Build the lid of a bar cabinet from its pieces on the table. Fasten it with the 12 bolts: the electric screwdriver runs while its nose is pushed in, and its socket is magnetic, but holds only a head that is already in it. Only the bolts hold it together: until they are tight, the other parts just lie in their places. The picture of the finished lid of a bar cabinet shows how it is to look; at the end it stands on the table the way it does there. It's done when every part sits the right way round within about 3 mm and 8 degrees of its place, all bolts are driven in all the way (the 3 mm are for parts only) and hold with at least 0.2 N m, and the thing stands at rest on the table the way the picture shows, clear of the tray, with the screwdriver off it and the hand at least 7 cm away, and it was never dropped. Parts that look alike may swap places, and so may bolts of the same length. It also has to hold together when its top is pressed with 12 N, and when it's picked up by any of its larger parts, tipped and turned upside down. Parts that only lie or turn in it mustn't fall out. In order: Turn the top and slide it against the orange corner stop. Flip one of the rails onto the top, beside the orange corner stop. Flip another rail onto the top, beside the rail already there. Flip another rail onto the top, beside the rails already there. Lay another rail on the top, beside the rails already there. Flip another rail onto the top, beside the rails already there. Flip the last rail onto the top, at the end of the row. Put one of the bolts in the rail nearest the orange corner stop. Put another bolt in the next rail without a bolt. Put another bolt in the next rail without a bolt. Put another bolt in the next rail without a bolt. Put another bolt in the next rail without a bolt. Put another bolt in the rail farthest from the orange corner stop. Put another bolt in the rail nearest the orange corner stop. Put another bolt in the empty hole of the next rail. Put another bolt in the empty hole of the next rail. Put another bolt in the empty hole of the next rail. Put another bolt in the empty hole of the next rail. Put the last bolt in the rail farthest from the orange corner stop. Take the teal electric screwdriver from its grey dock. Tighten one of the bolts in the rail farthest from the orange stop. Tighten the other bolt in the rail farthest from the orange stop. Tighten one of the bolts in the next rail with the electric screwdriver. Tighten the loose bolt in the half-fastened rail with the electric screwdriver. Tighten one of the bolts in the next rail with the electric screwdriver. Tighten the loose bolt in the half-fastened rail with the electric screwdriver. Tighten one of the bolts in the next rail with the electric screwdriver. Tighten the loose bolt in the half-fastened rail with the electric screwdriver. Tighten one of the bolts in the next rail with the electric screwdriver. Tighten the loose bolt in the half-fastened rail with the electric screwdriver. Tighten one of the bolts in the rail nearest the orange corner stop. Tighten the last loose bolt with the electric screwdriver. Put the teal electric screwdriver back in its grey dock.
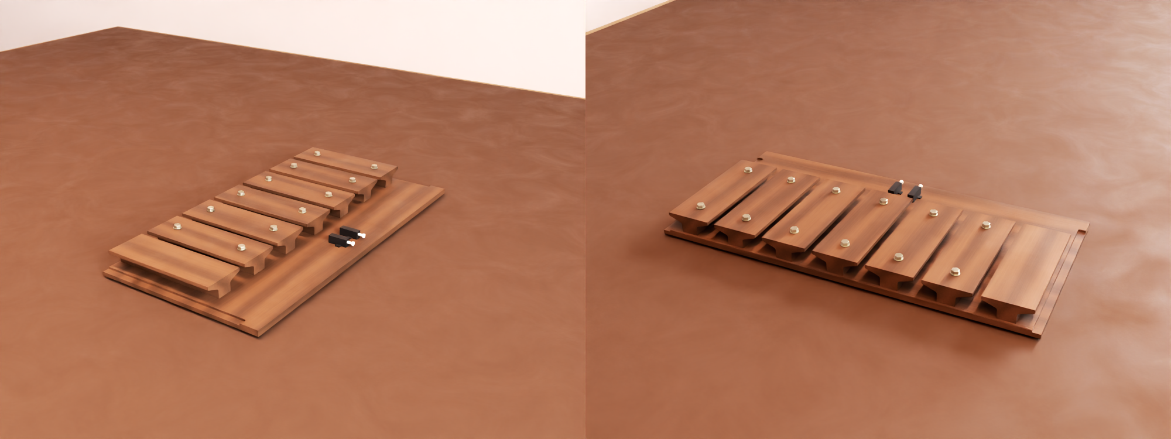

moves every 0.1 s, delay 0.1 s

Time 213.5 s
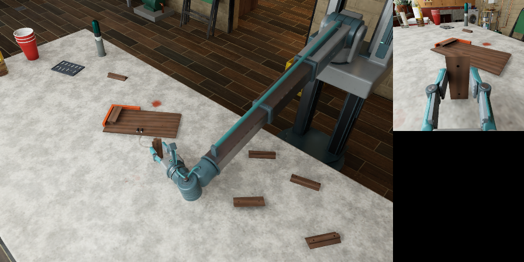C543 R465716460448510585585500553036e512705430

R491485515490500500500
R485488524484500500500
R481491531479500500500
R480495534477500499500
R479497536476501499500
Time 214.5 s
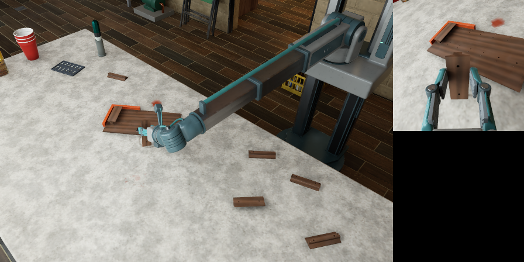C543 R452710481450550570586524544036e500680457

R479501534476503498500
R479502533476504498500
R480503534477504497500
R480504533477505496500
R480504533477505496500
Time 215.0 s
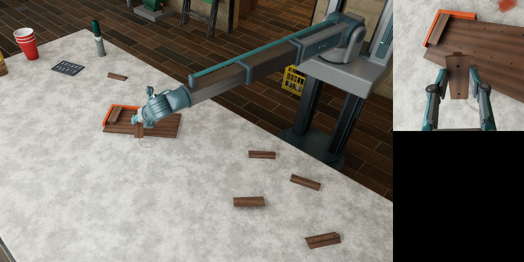C543 R443711496455573552589534529036e490669480

R479504533477505496500
R479504534477505496500
R479505535477506495500
R480506534478506494500
R480507533478506494500
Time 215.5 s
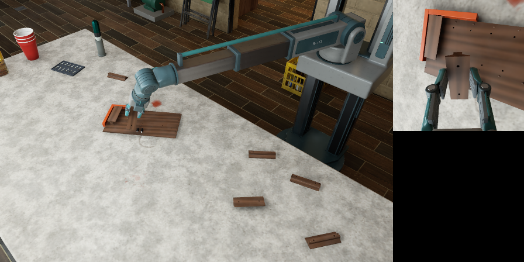C543 R435713510463589528593535511036e478663505

R481508533478506494500
R481510533479506494500
R482513530480506494500
R485517525484505494500
R490520516490503496500
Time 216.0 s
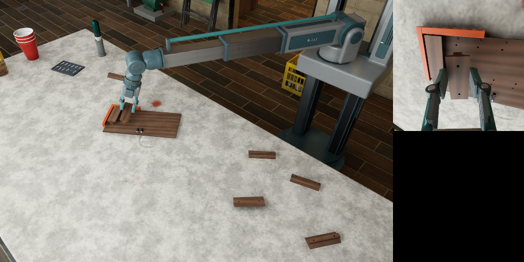C543 R427716525473596501596527492036e466662531

R495518508
R499512502
hold
hold
R500500500
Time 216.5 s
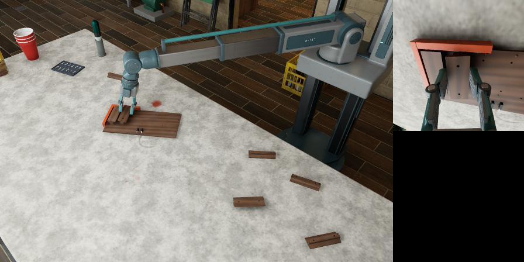C543 R424723529476597493596523487036e462668538

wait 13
R500500500499500500500
R500501500
R499502501
R499503501499500500500
R499503501
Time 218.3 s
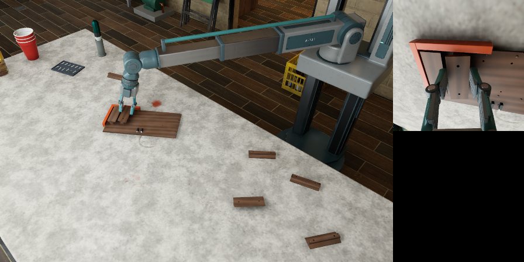C543 R424723529476597493596523487036e462668539

R500502500
R500502500
hold
R500502500
R500502500
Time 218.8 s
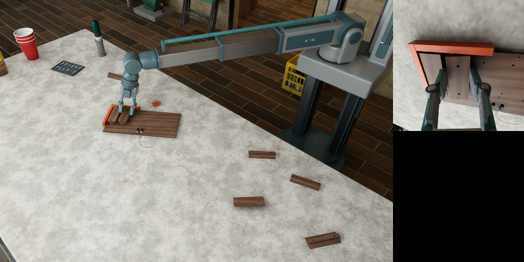C543 R424724529476597492596523487036e462669539

hold
R500502500
R500503500
R500500500
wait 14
R500500500500500500515
R500500500500500500512
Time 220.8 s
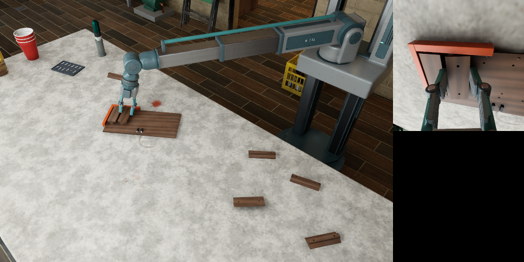C543 R424724529476597492596523487036e462669539

hold
hold
hold
hold
hold
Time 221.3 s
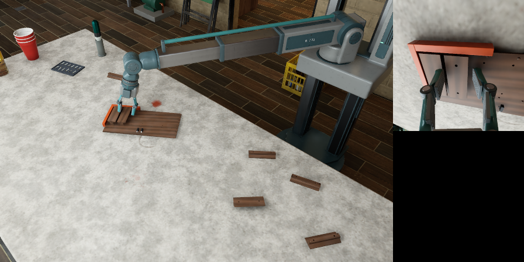C543 R424724529476597492596523487048e462669539

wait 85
R500499500
R500493501
R500487503501499501478
R498483512504495503500
R495483520506490506500
R493485529509487508500
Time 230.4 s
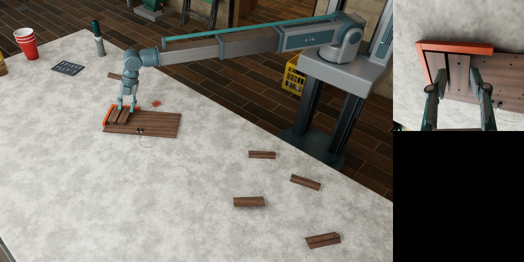C543 R424720531475596494596525490032e462666540

R492488533511485510500
R492490536512484510500
R491492537513483510500
R490494538513483509500
R491495537514484509500
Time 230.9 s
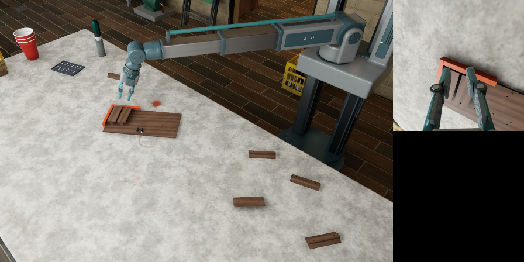C543 R420715545462593501591537517026e466663548

R491496536514484509500
R492496536515484509500
R492497537515485508500
R492498536516485508500
R492499536516485507500
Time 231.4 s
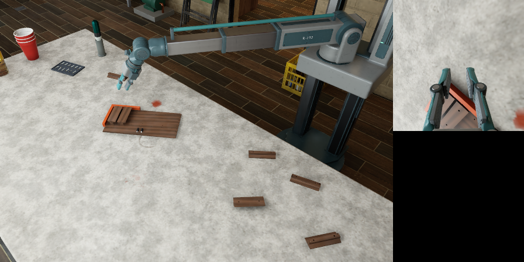C543 R417714560450586510579541545026e469665557

R493500536517486507500
R493500537517486507500
R493500537517486507500
R492500538517487506500
R491501539518487506500
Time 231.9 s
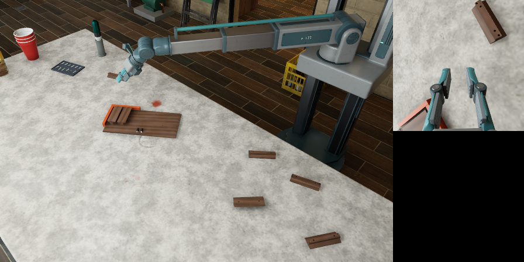C543 R414714575439577518563534570026e473669567

R491501538519488506500
R491502538519488506500
R492502537519488505500
R493505536519489505500
R493508534519490504500
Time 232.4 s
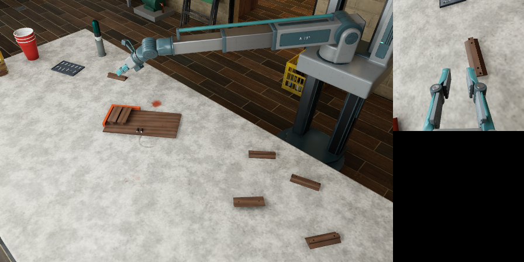C543 R410714591429566525547517587026e475675577

R494511530517491504500
R496515520512494503500
R498518511
hold
R500506502
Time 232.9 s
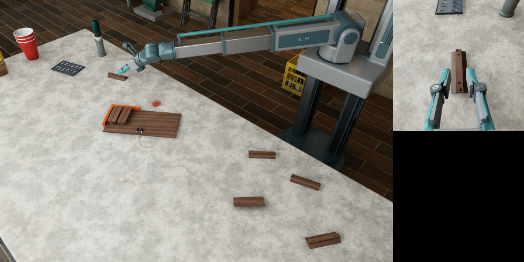C543 R408720600424557530537502593026e476684584

hold
hold
R500501500
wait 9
R500501500
R499506500
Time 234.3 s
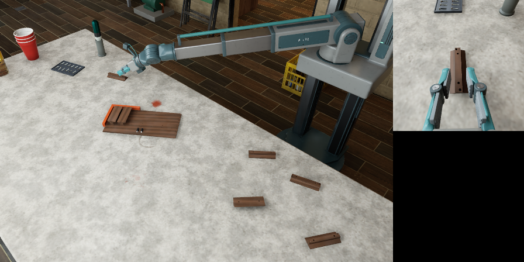C543 R408721601424557530537502593026e476686585

R499511499
R498515499
R499514499500499500500
R499509500
hold
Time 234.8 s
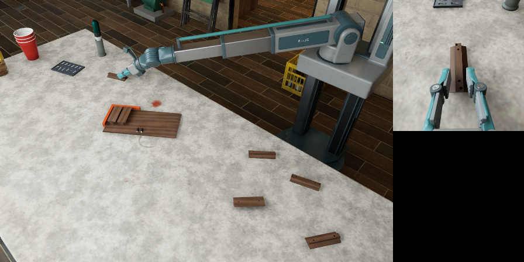C543 R408726600423557529537502593026e476689584

hold
R500501500
R500501500500500500474
hold
R500500500
hold
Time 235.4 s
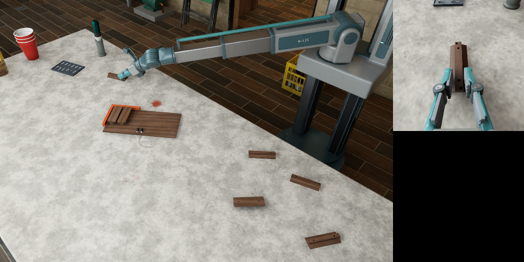C543 R408726600423557529537502593014e476691585

hold
hold
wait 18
R500495500
R501488500
R504477497496501497500
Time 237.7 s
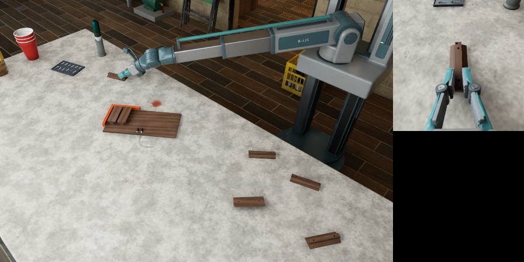C543 R408726600423557529537502593013e476690585

R507467493491502495500
R510465489485504492500
R512470487482504490500
R514477486480505489500
R514481485480505488500
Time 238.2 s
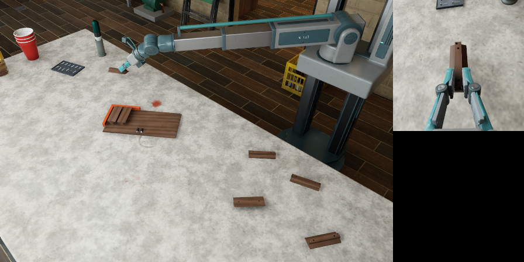C543 R411713597430568522541513590013e476675585

R514485484480506488500
R514487484481506487500
R515490484481507487500
R515491484481507486500
R515493485481507486500
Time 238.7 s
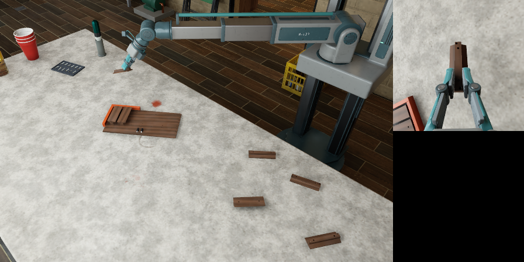C543 R417707591445583506553529580013e474662588

R514494485482507486500
R514494485483508485500
R515495485483508485500
R515495485483508484500
R515496486483508484500
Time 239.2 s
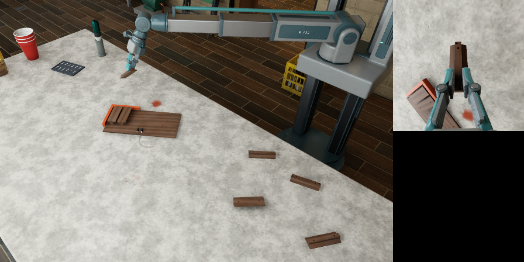C543 R423705585463592488568535564013e469655591

R515496485484508484500
R514497485485508484500
R514497484485508483500
R514498485485508482500
R514499485486508482500
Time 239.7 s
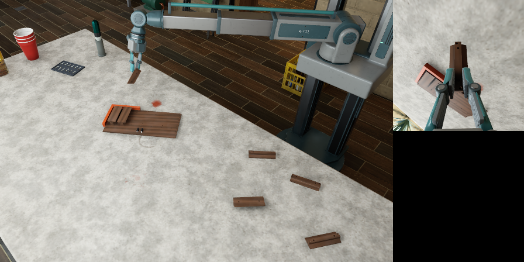C543 R429704578483594470583530547013e465652594

R514500485486508482500
R514501485487508482500
R515502485487507481500
R514504485488507481500
R513508485489507482500
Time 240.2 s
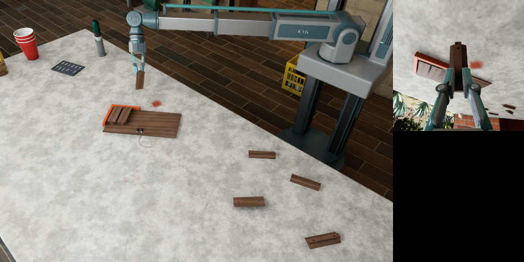C543 R435704572502588453594515532013e459655598

R510513489492505486500
R507518493495503491500
R503515497
hold
hold
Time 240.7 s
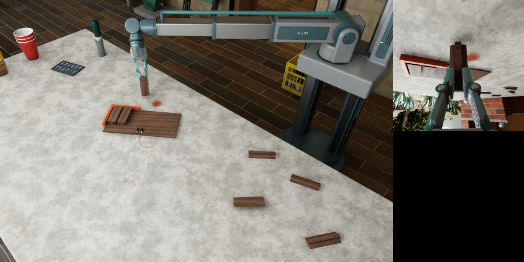C543 R438710569513582444597502526013e456663599

hold
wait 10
R500501500499500499500
R500503500
hold
R500503500
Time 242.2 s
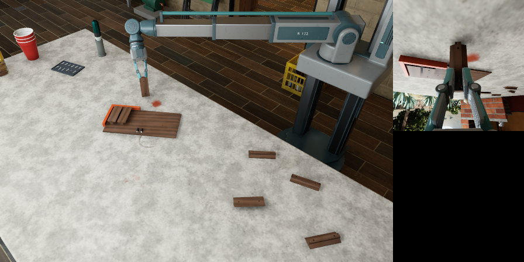C543 R438711569514581444597501526013e456665599

R500502500
R500502500
R500502500
hold
R500501500
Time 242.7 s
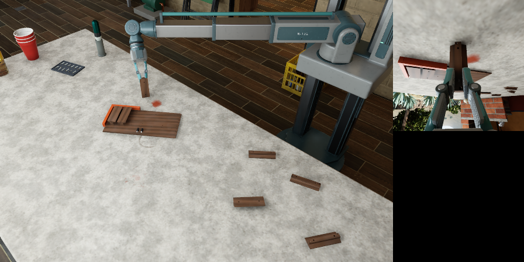C543 R438712569514581444597502526013e456665599

R500502500
hold
R500500500
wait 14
R500500500500500500539
hold
hold
hold
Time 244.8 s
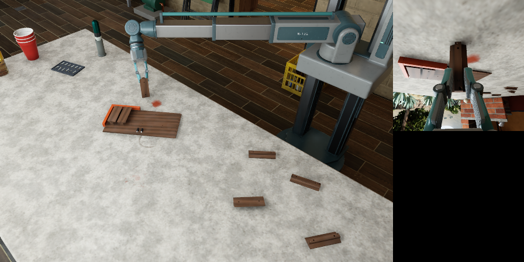C543 R438712569514581443597502526026e456665599

hold
hold
hold
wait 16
R500500500501500500500
R500500499504500501500
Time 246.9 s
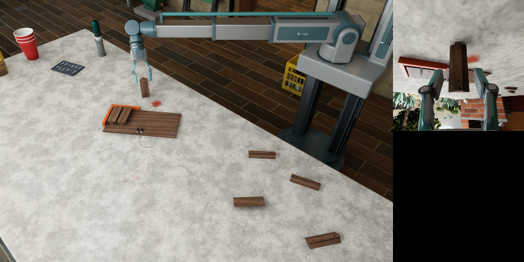C543 R438712569514581444597502526052e456665599

R500499498509500503500
R501499497515500504500
R502498497519500506500
R502498497522500506500
R501498496523500507500
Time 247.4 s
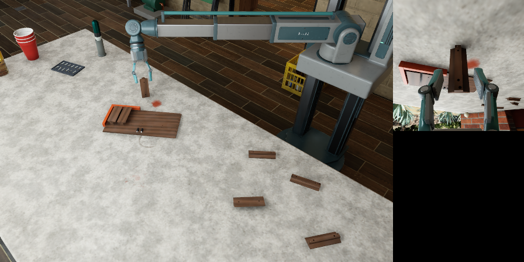C543 R439711568510590458596502526052e458661593

R501497496524500506500
R501498495523500507500
R501498496523500506500
R501500496523500507500
R501500497524500507500
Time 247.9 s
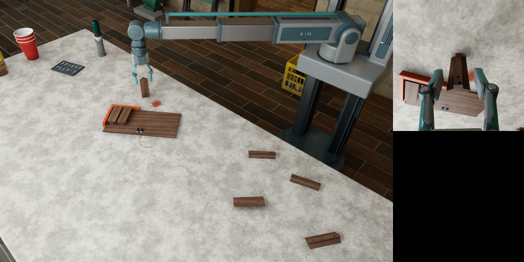C543 R439710566501600491596502527052e463655575

R501500496524500507500
R501500496523500507500
R501500496523501506500
R501501495523501507500
R501501495523500507500
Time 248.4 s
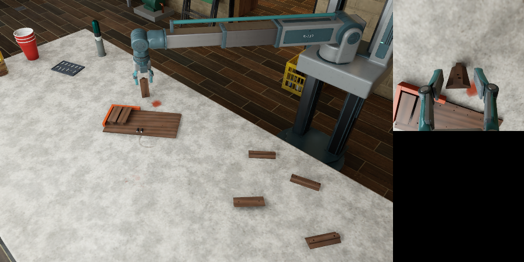C543 R440710564491597524596502527052e469656557

R501502496523500507500
R501502496523500506500
R501503496524500506500
R501504495524500506500
R501504496524500507500
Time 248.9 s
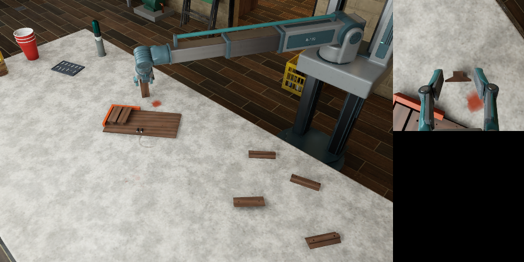C543 R440711562483582555596501528052e474664540

R501503496523500507500
R501504497523500507500
R501504496523500507500
R501504497523500506500
R501504496523500506500
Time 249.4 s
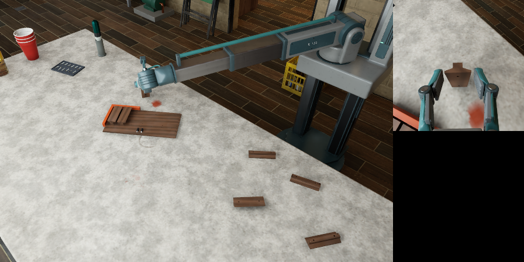C543 R441713561476557579596502528052e477677526

R501505497523500507500
R501505497523500507500
R501505498523500507500
R500504498522500506500
R500504498518500505500
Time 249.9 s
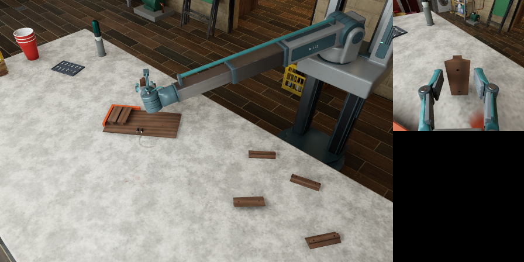C543 R441715559472526593596501529052e480694517

R500503498513500503500
R500502499507500502500
hold
hold
hold
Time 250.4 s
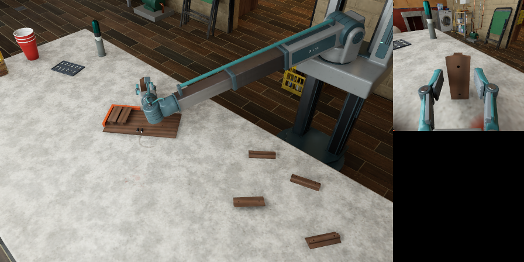C543 R441716559471511595596501529052e480705514

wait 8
R500500500500500500473
hold
hold
hold
hold
hold
hold
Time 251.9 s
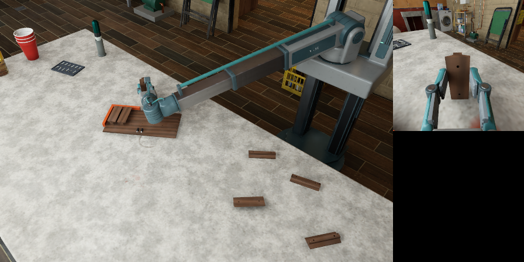C543 R441716559471511595596501529036e480705514

hold
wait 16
R500494500
R500487500499500500500
R500479496494500501500
R499475492488499501500
